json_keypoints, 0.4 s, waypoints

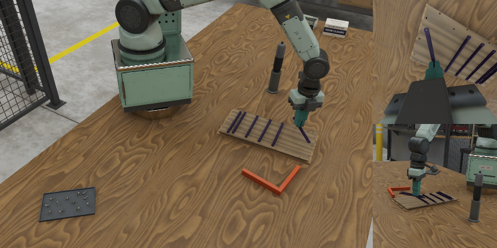R 299 443 70, 1 0 -100, -10 -100 0, 3. Camera 1068 -148 809, -74 19 -65, 24 97 1
{"arm": {"points": [298.1, 443.2, 189.9, 300.0, 454.5, 69.9, 297.8, 431.9, 69.9]}}

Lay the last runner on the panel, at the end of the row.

{"arm": {"points": [303.6, 437.7, 196.2, 302.3, 447.1, 76.1, 306.5, 427.6, 76.2]}}
